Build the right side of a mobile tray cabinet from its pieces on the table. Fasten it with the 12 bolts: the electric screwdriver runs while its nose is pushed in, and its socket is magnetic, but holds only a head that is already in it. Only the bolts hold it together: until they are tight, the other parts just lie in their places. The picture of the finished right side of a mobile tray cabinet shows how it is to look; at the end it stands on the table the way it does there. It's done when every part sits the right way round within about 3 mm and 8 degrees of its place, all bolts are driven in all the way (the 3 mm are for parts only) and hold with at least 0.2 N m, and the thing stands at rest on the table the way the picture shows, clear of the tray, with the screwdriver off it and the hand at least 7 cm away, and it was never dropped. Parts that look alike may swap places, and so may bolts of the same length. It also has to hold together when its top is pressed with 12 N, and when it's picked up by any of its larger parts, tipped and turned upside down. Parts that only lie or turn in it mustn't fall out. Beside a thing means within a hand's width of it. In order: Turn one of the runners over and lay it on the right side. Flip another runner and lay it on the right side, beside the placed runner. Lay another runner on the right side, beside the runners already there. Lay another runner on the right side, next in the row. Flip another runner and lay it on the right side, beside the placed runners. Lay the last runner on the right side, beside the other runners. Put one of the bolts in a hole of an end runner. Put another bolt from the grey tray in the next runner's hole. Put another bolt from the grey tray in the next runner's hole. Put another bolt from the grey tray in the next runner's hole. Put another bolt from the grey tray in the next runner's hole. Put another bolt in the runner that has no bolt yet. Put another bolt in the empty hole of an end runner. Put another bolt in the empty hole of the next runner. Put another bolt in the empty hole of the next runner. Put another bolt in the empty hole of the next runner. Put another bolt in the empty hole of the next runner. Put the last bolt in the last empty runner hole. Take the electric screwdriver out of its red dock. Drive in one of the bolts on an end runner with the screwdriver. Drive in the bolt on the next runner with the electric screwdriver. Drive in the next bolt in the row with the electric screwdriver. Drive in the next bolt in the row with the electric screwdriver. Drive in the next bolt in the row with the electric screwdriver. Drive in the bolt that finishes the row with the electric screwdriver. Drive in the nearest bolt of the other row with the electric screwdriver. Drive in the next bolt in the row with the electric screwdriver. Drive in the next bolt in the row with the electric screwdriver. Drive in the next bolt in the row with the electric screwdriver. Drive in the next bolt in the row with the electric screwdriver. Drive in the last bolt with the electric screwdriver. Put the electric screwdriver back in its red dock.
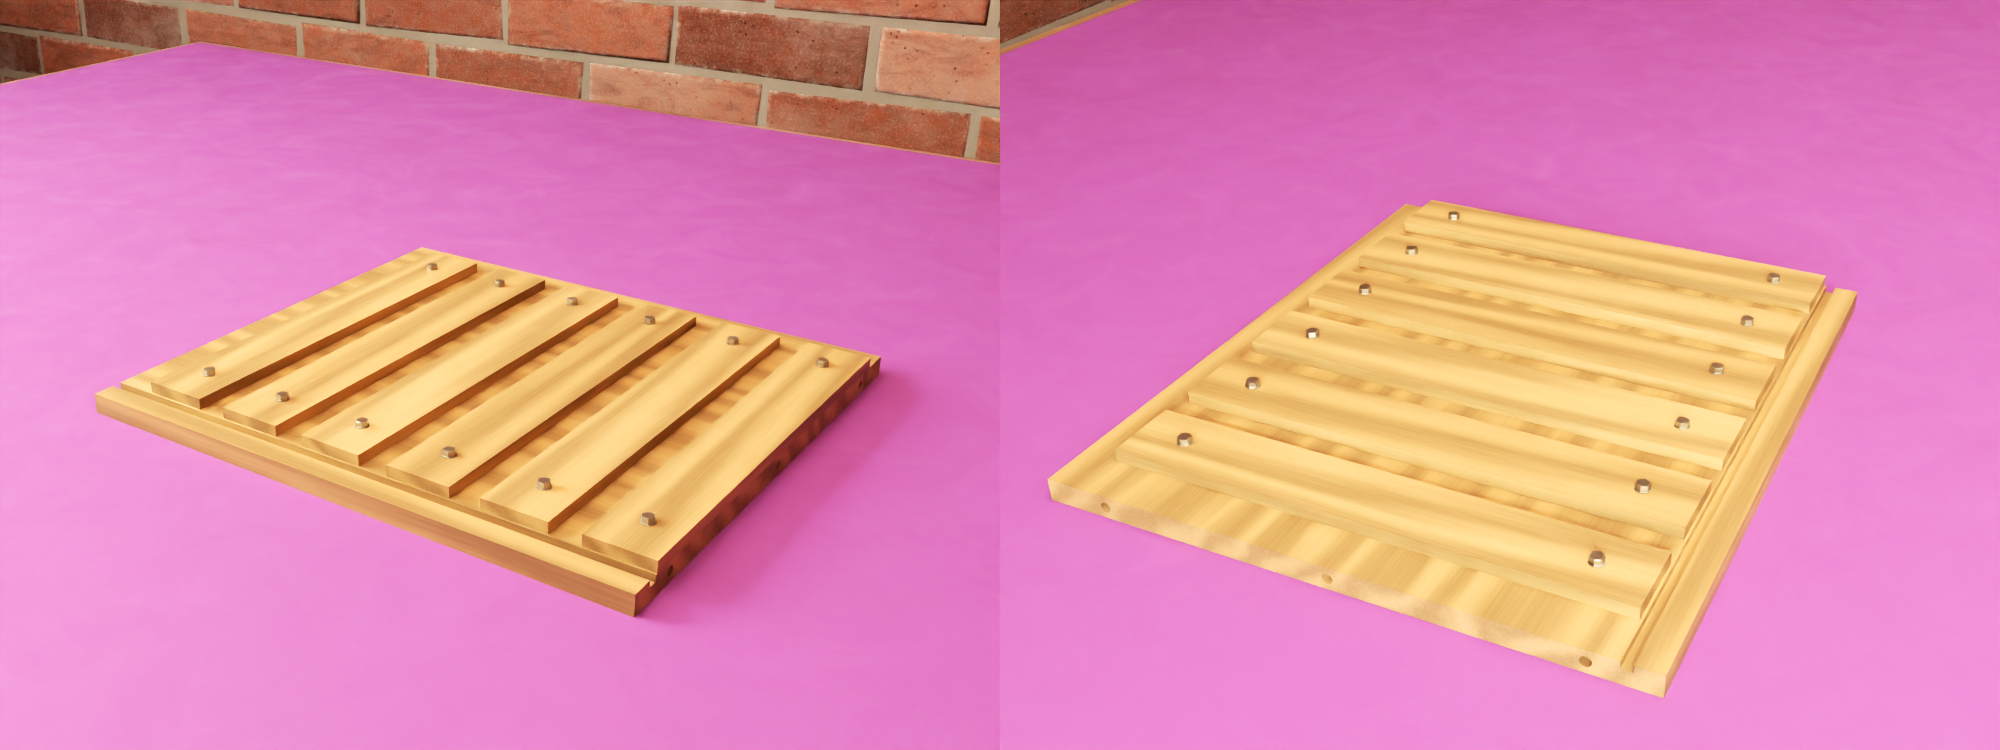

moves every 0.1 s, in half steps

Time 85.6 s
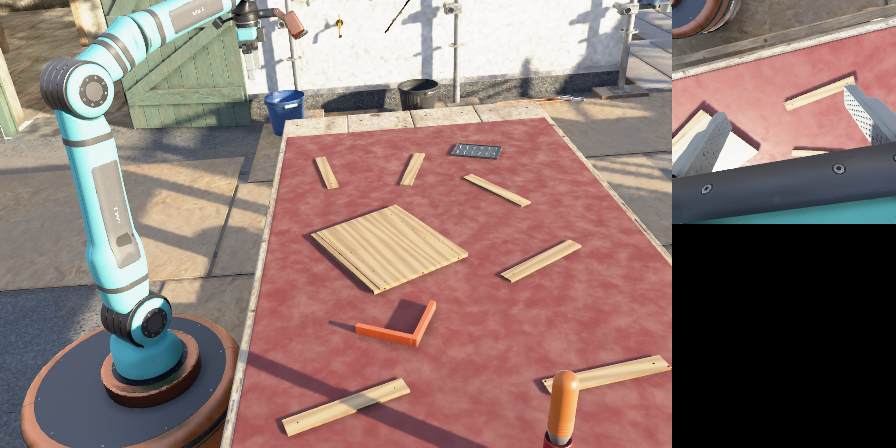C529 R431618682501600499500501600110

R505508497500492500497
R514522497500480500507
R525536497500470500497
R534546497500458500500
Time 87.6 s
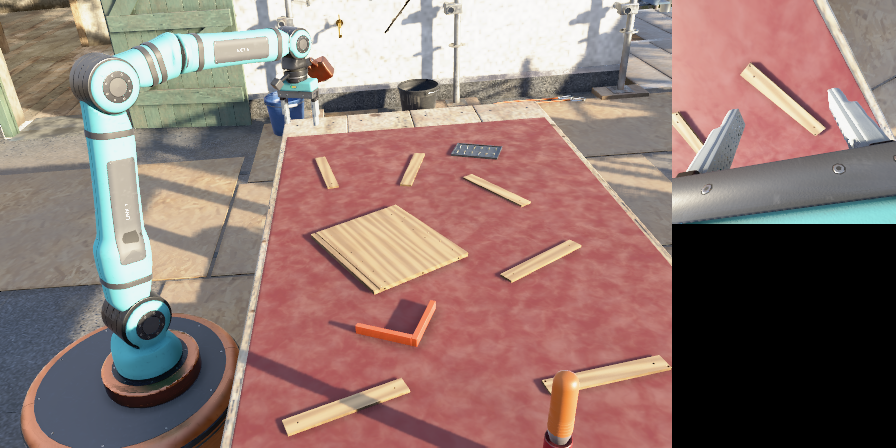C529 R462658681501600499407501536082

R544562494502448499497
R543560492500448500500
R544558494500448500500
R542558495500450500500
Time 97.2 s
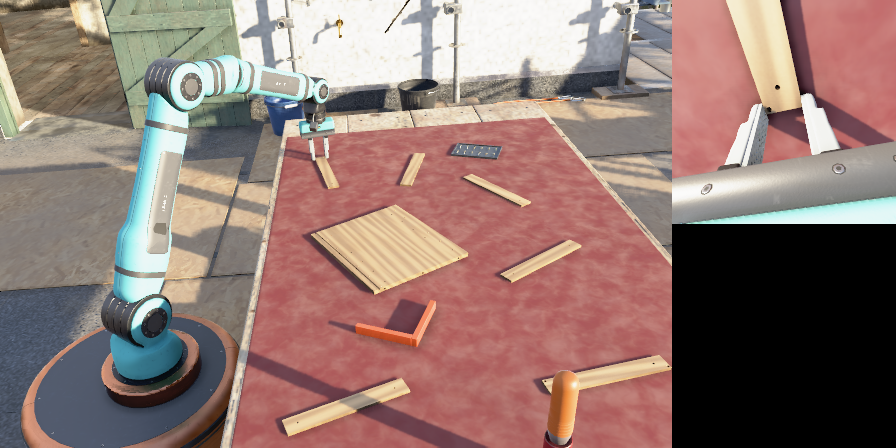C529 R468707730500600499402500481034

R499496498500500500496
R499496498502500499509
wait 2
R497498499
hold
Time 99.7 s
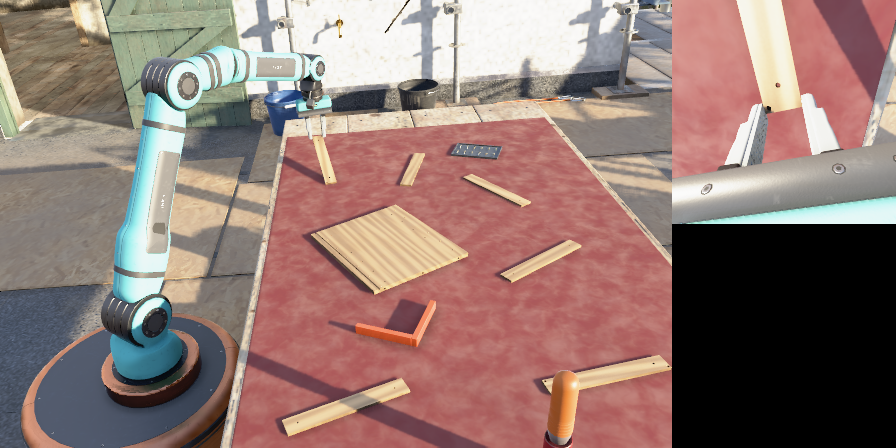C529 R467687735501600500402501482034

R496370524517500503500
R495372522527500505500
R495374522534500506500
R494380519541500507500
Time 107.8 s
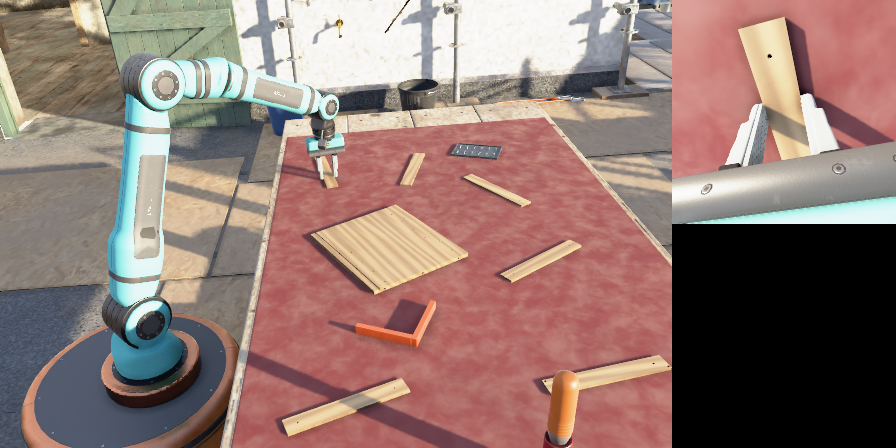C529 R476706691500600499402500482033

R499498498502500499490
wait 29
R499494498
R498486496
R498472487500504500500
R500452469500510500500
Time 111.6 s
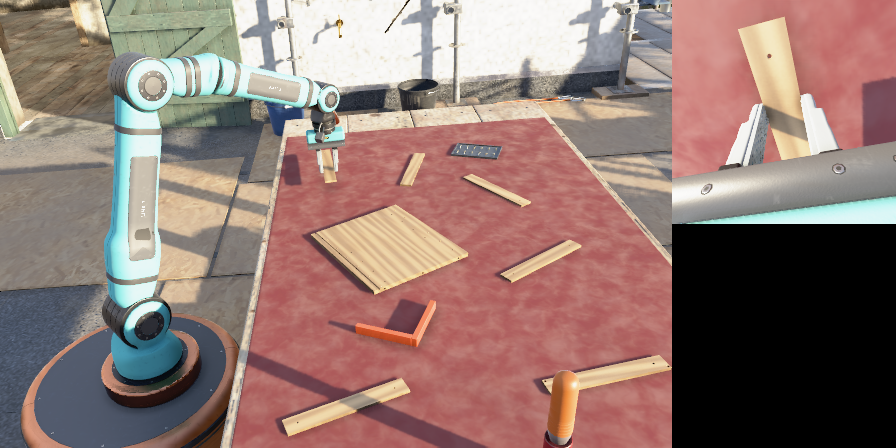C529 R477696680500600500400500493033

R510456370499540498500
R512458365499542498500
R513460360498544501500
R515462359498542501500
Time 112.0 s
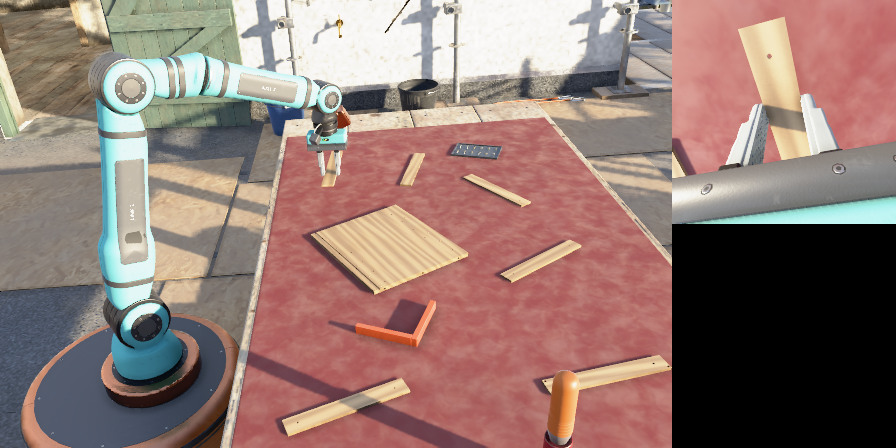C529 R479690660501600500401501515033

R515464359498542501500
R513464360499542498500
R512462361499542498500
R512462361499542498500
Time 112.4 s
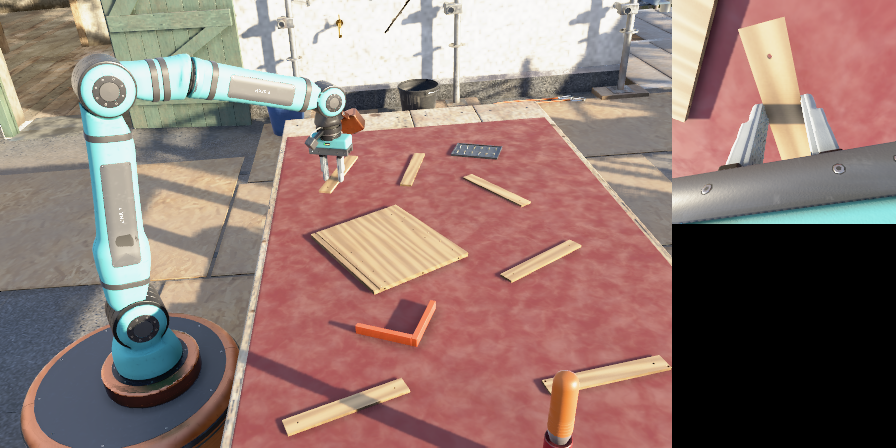C529 R482685639500600500407500537033

R511462363497542499500
R511462363498542501500
R511460363498542501500
R512462358498542501500
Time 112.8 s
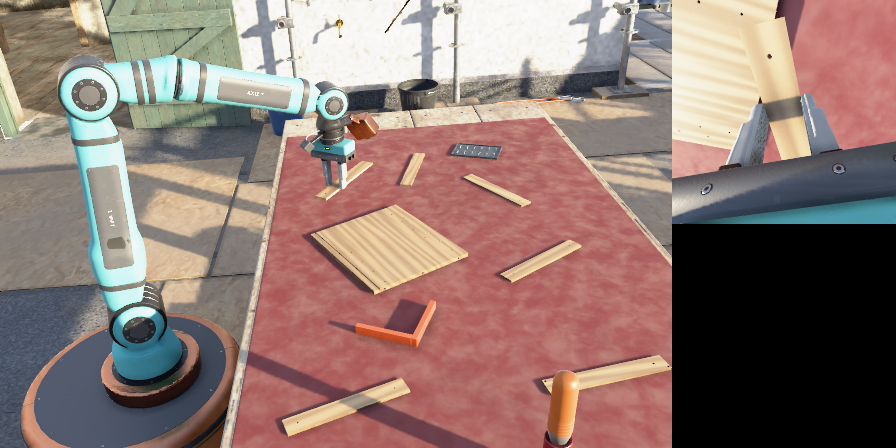C529 R484679617500600500418500558033

R513462355497542499500
R516460352497542499500
R515458354499542498500
R516458361497542499500
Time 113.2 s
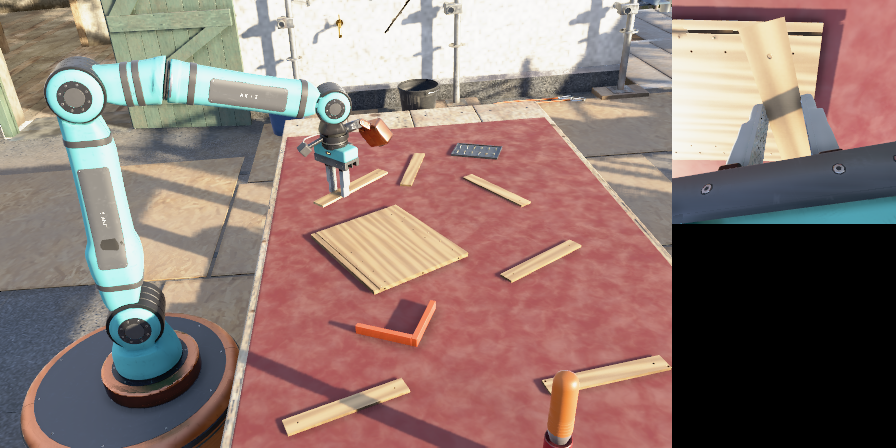C529 R486674595500600500433500575033

R514462375497538499500
R510470403497530499500
R507478432498520501500
R503486461
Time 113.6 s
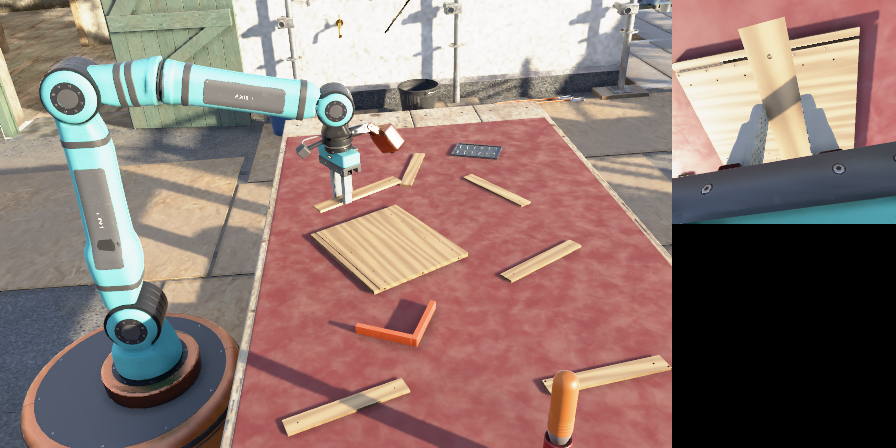C529 R488669578500600499448501585033

R503492479
R500496491499502498500
hold
hold
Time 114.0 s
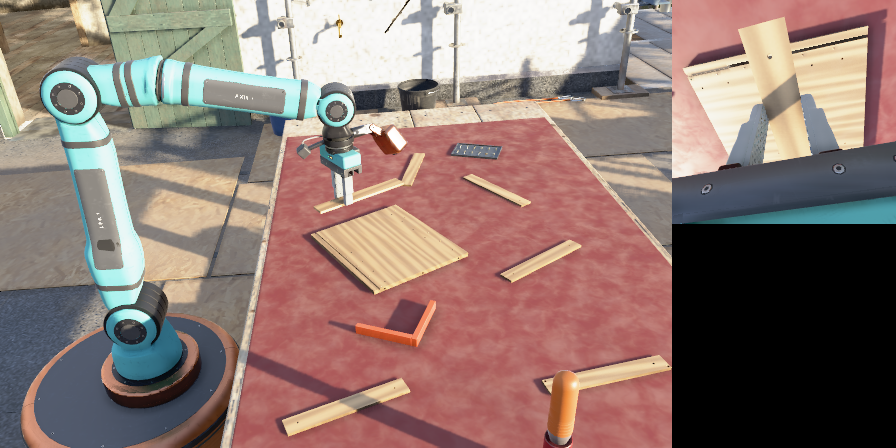C529 R489668576500600499450501587033

hold
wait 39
R500502504
R502512513
R501530533
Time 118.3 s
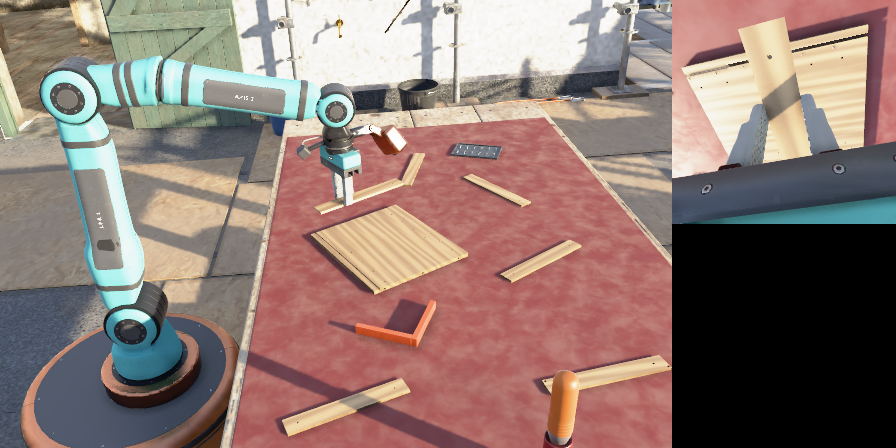C529 R489669576501600499450501587033

R500554558
R500572582
R500584596500502500500
R500590600
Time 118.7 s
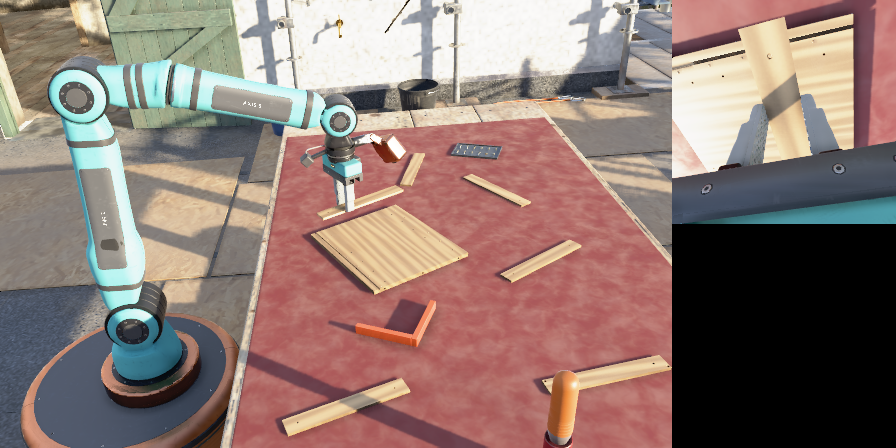C529 R490680589500600498450502587033

R497594597
R495594585
R498590568
R499574547
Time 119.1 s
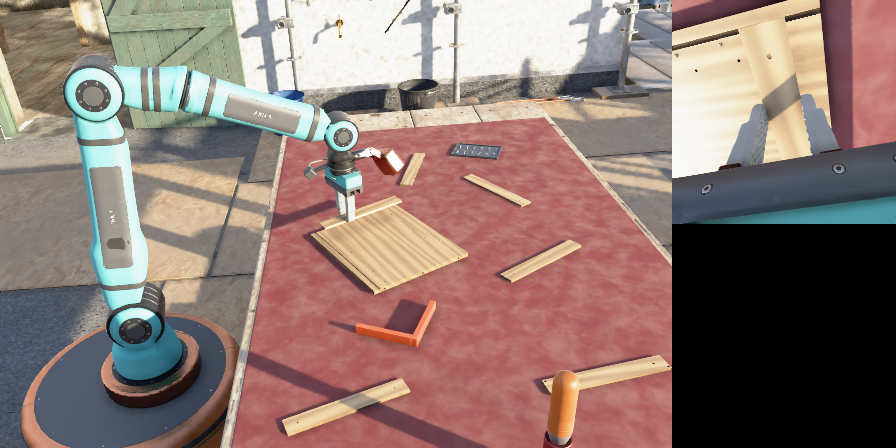C529 R489695602500600498451502587033

R500554527
R499532512
R499516503
hold
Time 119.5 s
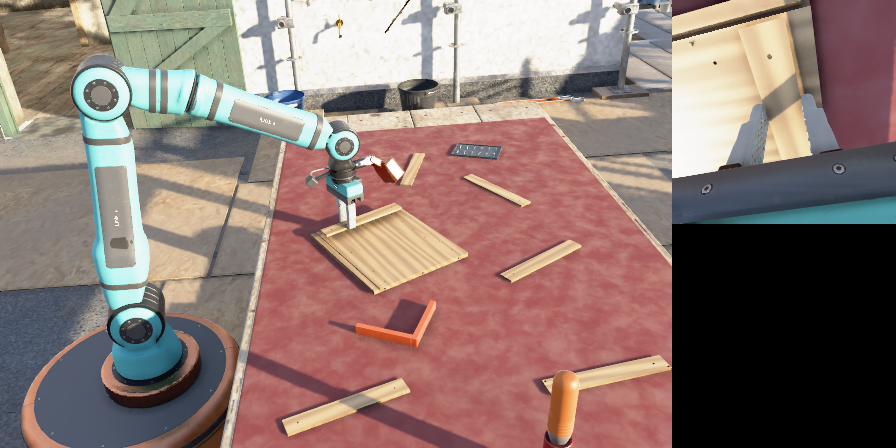C529 R489701604501600499451501587033

hold
hold
R499498498
hold
hold
hold
hold
hold
R497498499
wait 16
R499498498
R499500498
R498504496
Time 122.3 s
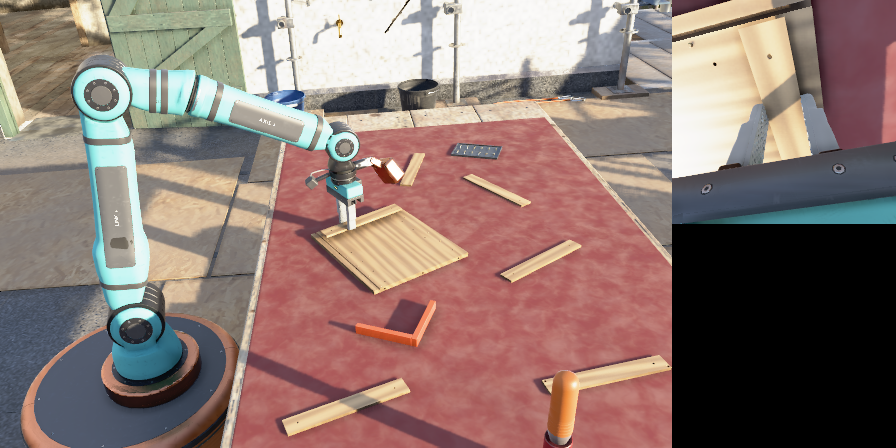C529 R489701604501600499451501587033

R498508496
R498508496
R499508498
R499506498
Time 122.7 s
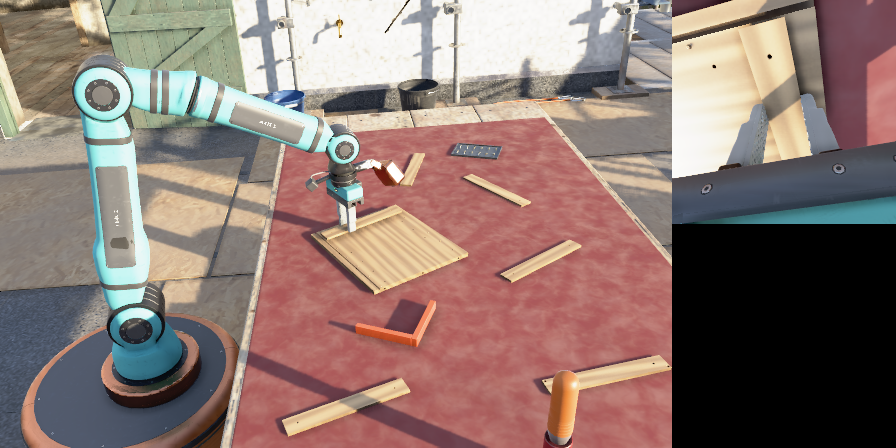C529 R489703603500600499451501587033

R499506498
hold
R499502498502500499500
hold
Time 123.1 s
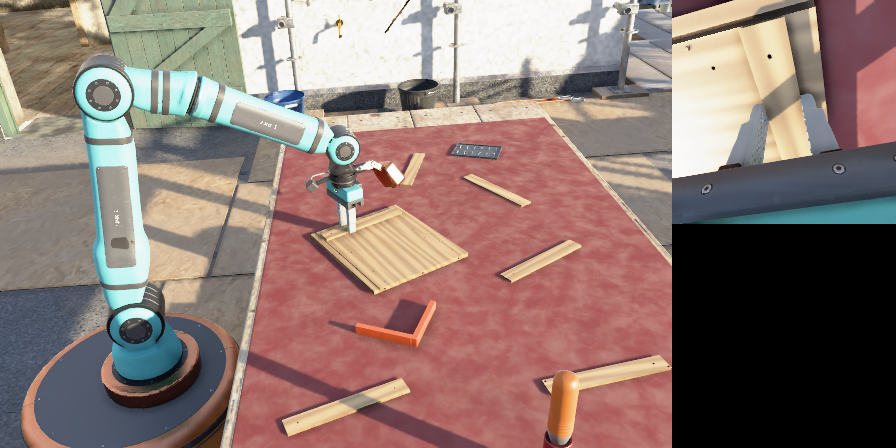C529 R489703603500600499451501587033

hold
hold
hold
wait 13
R500500500499500498504
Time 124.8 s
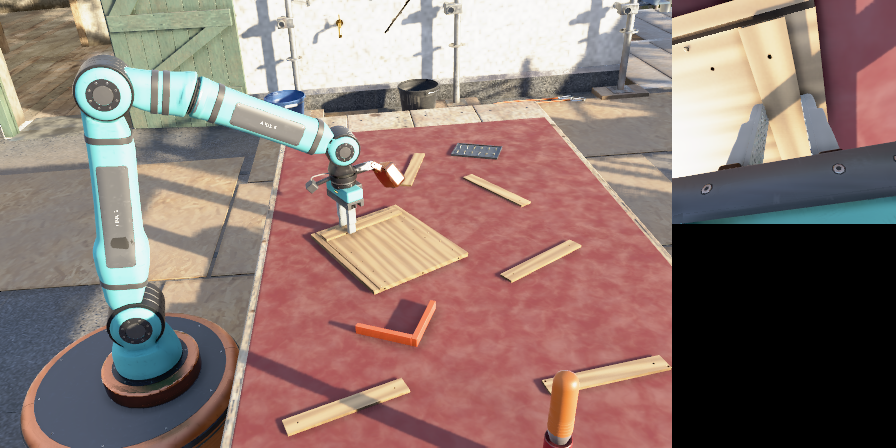C529 R489704603500600499451501587033

hold
R499498498500500500514
R499498498500500500506
R496496497
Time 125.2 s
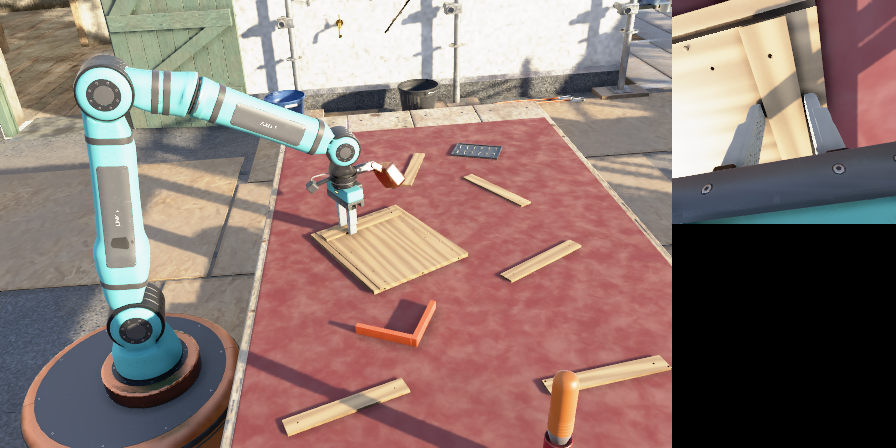C529 R489704603500600499451501587039

hold
hold
R497496499
R499494498
R497482499500500500505
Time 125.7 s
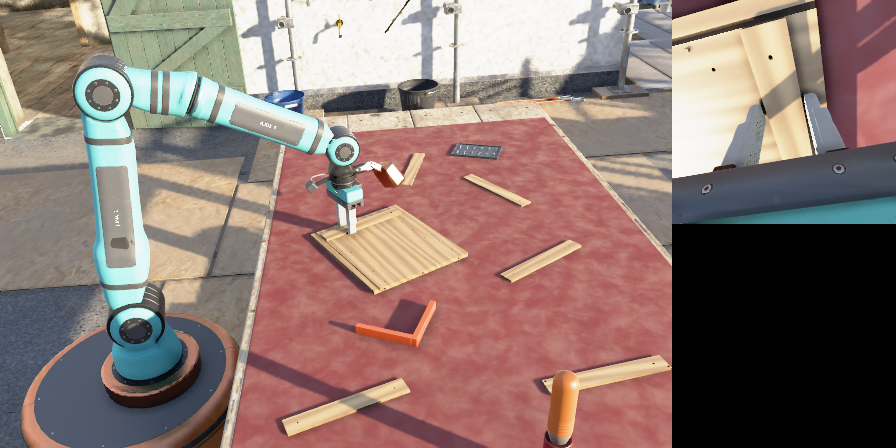C529 R489704603500600499451501587039

R497466499
R498440501500500500497
R496422502
R496420502
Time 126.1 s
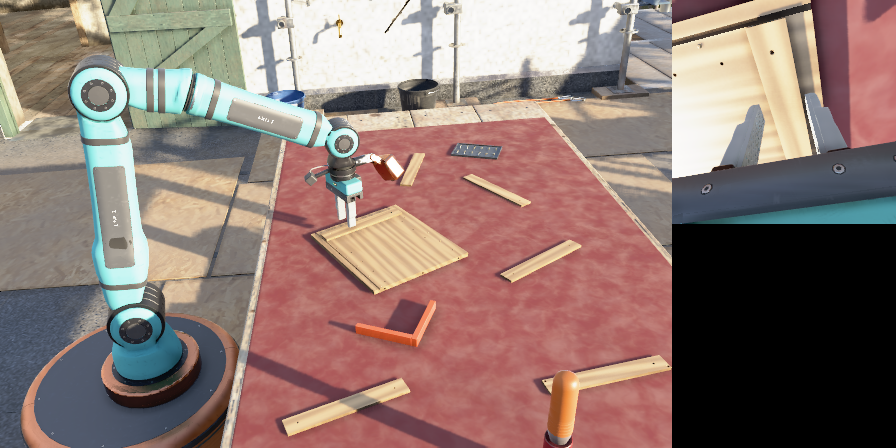C529 R489697603500600499451501587041

R498432501
R497454499
R499472498
hold
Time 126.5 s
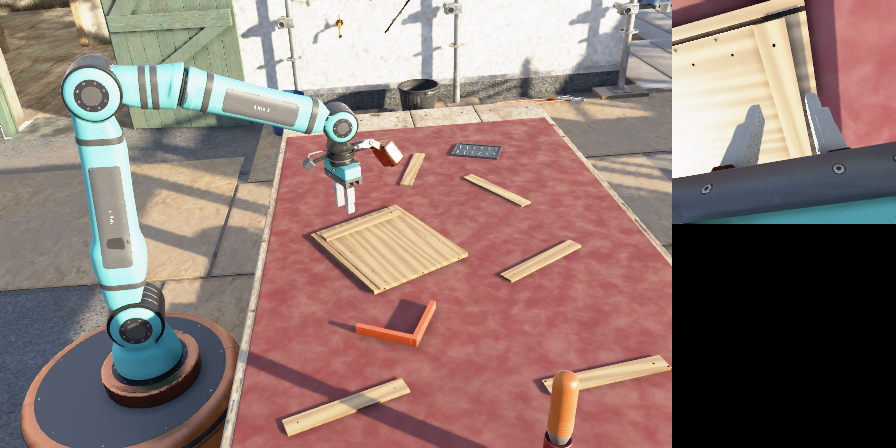C529 R489688603500600499451501587041

R497492499
hold
hold
hold
hold
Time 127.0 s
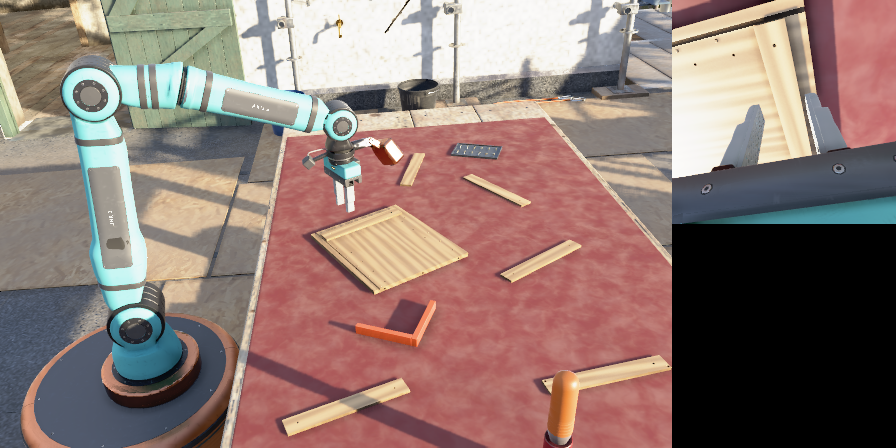C529 R489687603500600499451501587041

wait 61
R501498502500498500503
R508494512500496500500
R519492529500490500508
R537488557500480500500
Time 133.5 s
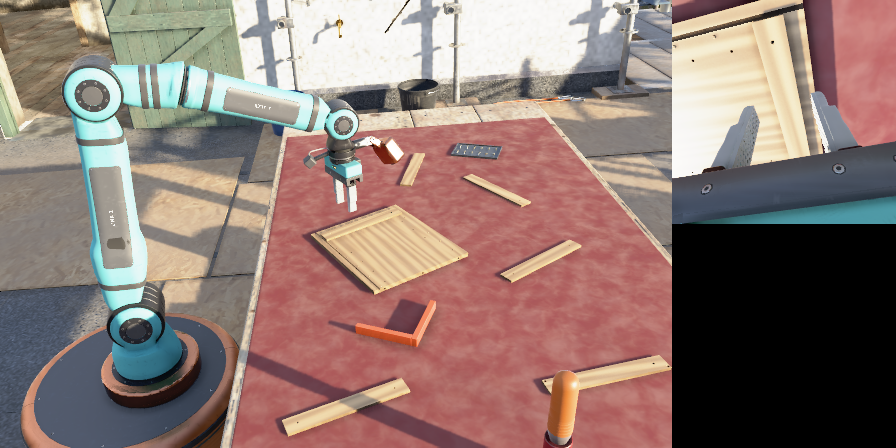C529 R490687605500600499450501586052

R555486584500472500507
R568484607500466500500
R575480617502464499506
R574480619502462499500
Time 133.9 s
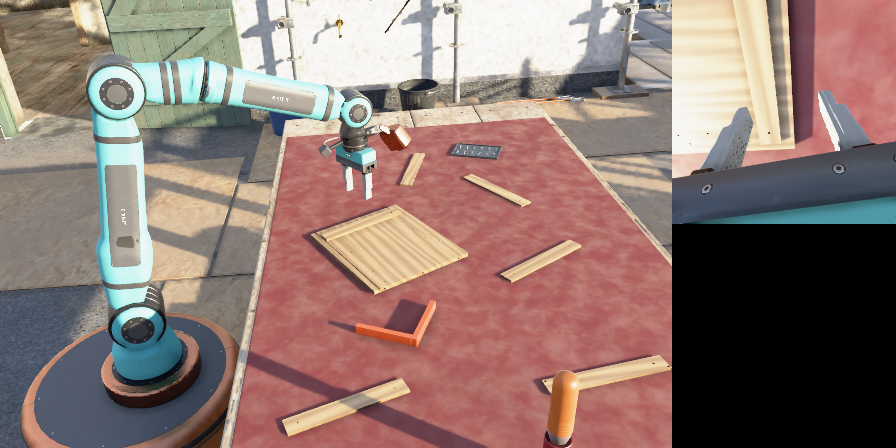C529 R499685619500600498436501577065

R574480619502462499504
R575482621502462499500
R578482622502464499504
R581480623502464499500
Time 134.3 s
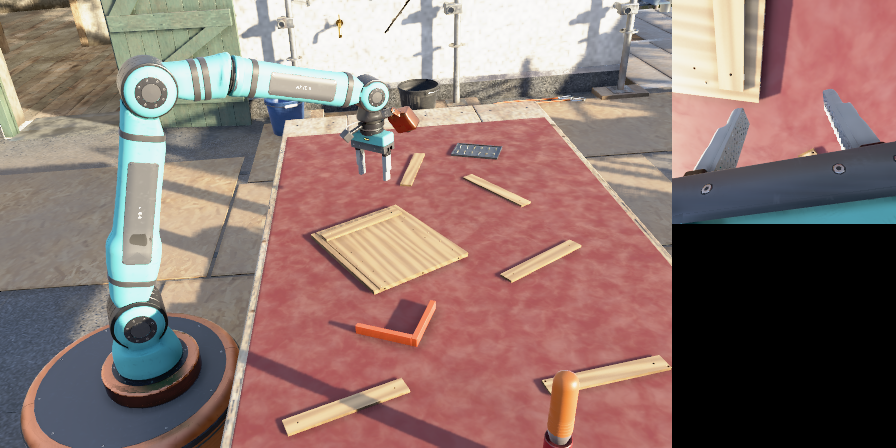C529 R511682638500600499422501562073

R581478623502464499500
R577478620500462500500
R574480619502462499500
R575482617502462499500
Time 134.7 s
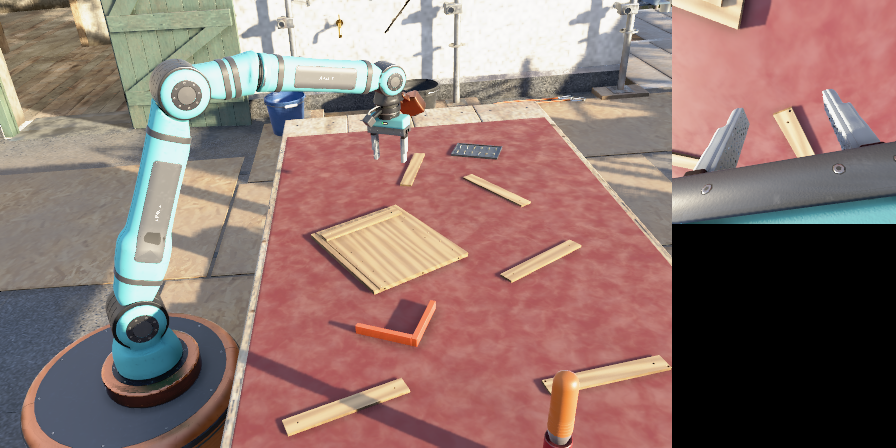C529 R524679658500600498411501545073

R571482608502466499506
R557486584502474499500
R539492557500482500500
R519494531500490500497
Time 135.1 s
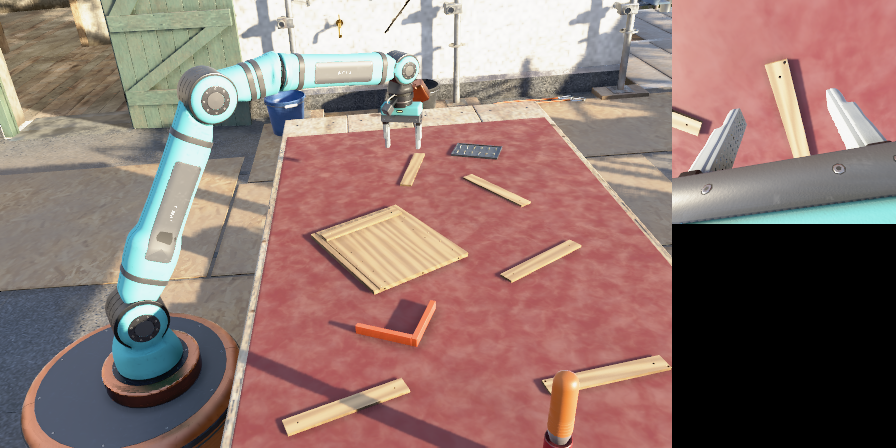C529 R534678673500600499405501531079

R509496513
R503496505502498499500
hold
hold
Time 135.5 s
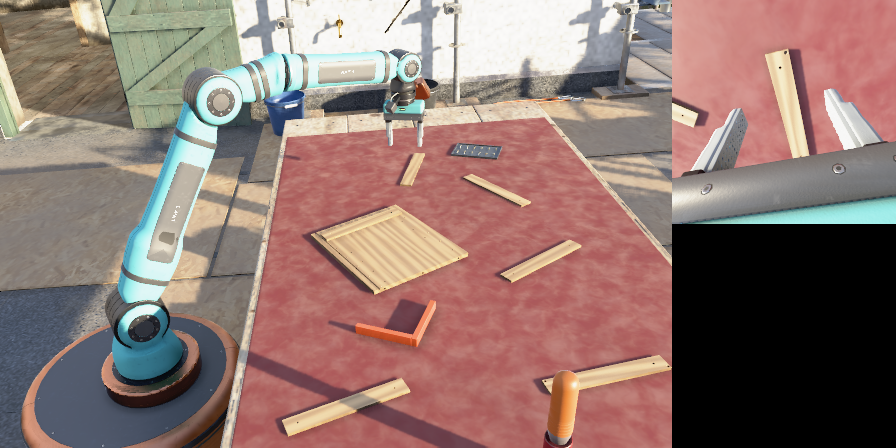C529 R535678675500600499404501528076

R499498498
hold
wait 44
R497498499500500500496
R502502508
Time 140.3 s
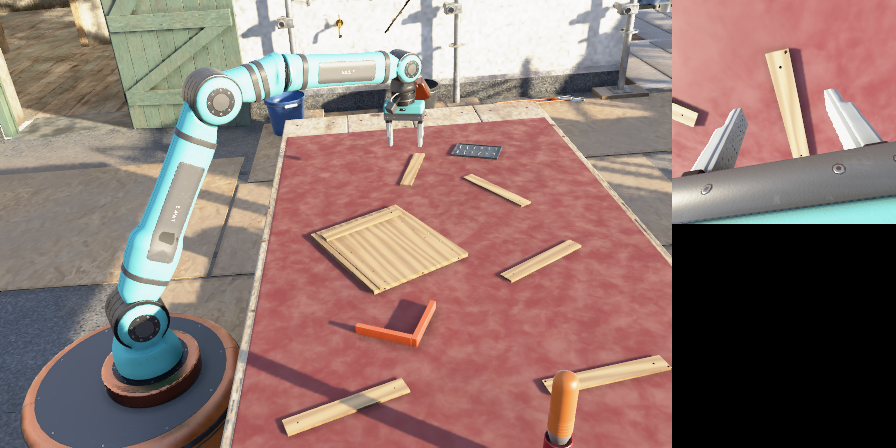C529 R535678675501600499404501529072

R506508522500500500490
R515520548
R522532576500500500492
R530542601
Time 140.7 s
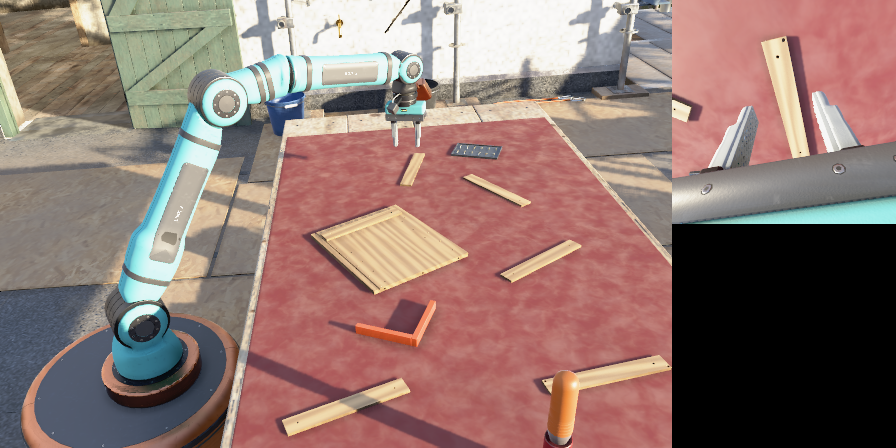C529 R536680679500600499404501529054

R535546616500500500494
R540550621
R541552625500502500497
R541558620
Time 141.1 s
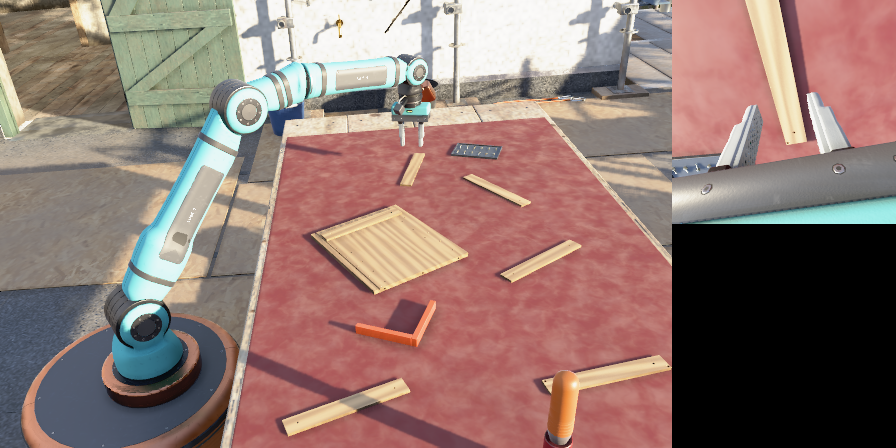C529 R543688699500600499404501529045

R540562618
R536566605
R529566591
R521560565
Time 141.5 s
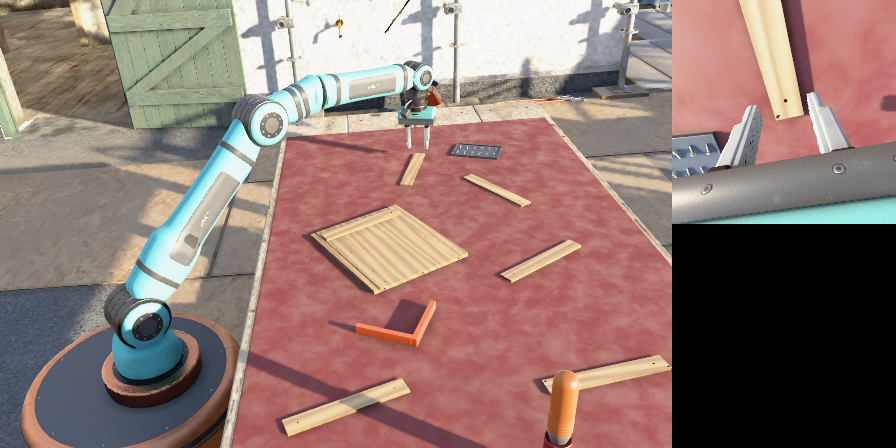C529 R549699717500600498404501530045

R513550540
R508536521
R504524509
R502514504
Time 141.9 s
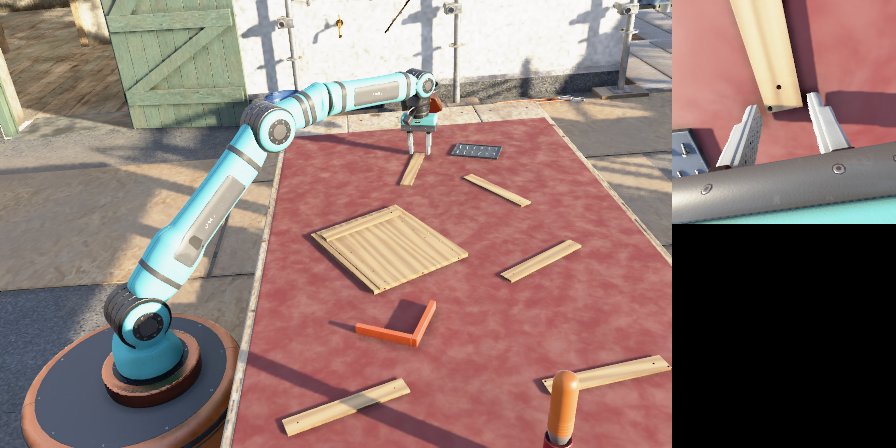C529 R551706722500600499404501530045

R500510500
hold
hold
R500504500
hold
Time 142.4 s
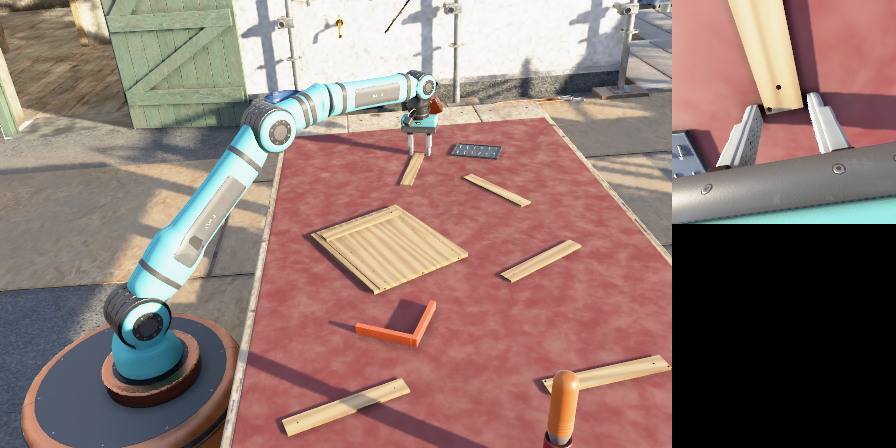C529 R551707722500600499404500530045

hold
hold
hold
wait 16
R497500499
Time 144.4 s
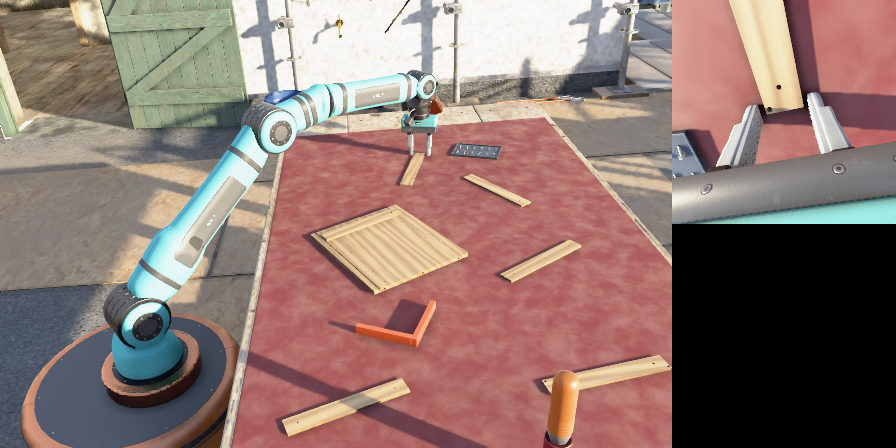C529 R551707722500600499404500529045

R496496497501500497497
R496496497501500497496
hold
R498496496499500498497
